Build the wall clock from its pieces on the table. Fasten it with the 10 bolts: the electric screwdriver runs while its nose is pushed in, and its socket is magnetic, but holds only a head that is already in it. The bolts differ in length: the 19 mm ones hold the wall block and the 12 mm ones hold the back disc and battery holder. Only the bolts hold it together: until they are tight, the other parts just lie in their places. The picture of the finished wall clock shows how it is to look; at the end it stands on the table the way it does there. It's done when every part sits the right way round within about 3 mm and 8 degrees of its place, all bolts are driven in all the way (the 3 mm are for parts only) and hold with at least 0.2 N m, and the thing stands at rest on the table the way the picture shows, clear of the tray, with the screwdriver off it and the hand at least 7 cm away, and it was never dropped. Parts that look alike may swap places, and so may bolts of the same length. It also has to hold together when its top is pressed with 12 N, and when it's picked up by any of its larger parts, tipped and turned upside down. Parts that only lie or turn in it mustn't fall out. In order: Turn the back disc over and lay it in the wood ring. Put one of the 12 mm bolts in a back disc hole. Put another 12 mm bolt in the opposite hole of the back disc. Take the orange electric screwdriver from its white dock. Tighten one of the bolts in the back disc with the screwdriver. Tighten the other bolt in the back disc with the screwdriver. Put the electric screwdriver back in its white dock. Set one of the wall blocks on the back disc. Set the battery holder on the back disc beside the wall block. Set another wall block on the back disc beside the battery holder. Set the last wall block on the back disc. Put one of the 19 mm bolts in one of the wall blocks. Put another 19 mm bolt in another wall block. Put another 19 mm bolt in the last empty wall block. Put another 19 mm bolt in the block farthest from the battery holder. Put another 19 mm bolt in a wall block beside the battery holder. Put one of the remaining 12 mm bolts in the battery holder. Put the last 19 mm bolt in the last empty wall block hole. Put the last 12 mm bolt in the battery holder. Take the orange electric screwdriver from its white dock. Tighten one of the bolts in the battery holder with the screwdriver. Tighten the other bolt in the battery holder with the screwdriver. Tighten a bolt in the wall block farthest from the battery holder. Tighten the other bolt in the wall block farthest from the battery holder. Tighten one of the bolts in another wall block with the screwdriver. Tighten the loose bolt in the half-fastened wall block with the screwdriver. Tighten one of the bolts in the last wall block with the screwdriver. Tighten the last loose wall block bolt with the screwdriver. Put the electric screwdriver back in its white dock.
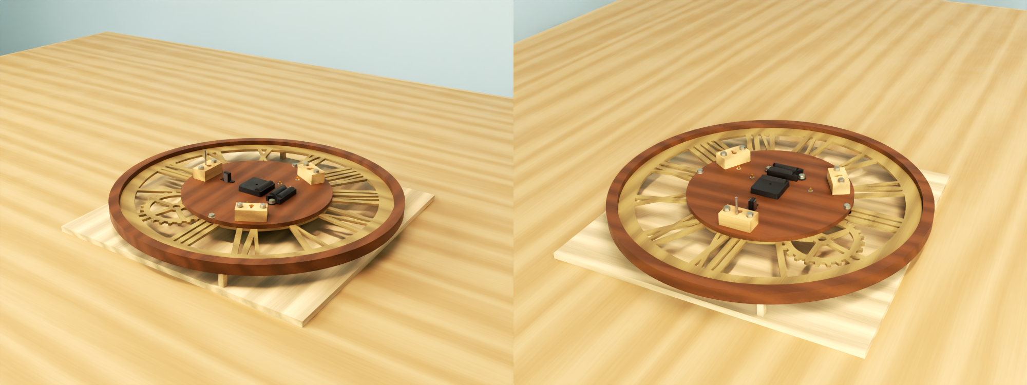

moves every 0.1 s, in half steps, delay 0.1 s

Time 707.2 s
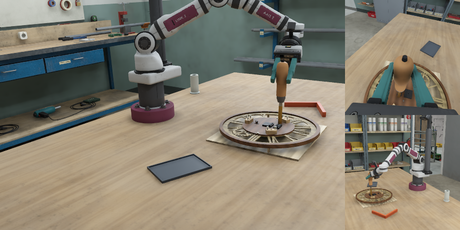C518 R577562502460550423411500546034

hold
hold
hold
hold
R500502500
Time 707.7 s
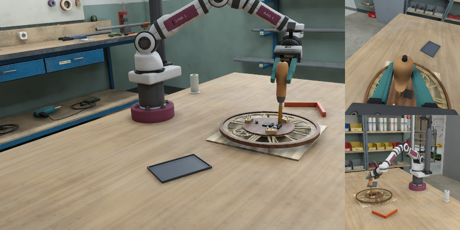C518 R577562502460550423411500546034

R500504500
hold
R500506500
hold
hold
